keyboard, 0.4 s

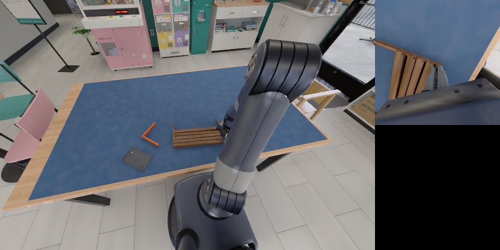R 215 647 380, 0 100 0, 70 0 -71, 6. Base. Camera 687, 0 80 60, 100 0 0

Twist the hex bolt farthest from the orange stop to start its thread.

> r2 x3
